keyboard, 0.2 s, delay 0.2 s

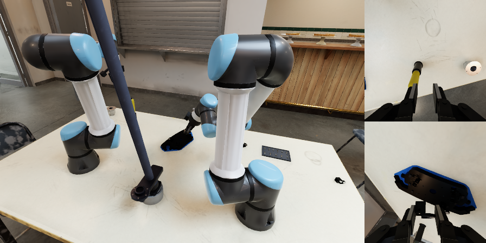R 38 571 953, -32 82 47, -40 33 -85, 32. L -395 390 1166, 3 100 4, -79 0 61, 26. Camera 682, 0 48 88, 100 -1 0

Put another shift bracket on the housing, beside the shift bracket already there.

R> a24 f13 s7 k4 e3 j6 x31 L> a3 r2 w2
